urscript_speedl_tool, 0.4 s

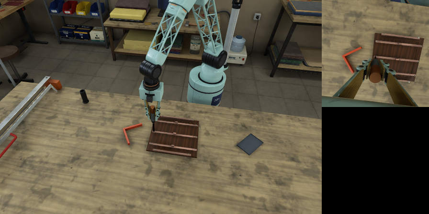R -52 958 894, 1 100 -1, 98 -1 -20, 30. Base. Camera 1120, 0 70 71, 100 0 0

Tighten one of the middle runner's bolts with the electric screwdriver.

speedl(in_tool([0.000, 0.000, -0.008, 0.00, 0.00, 0.00]), a=5)
rq_move(255)
set_base([0.000, 0.000, 0.000])
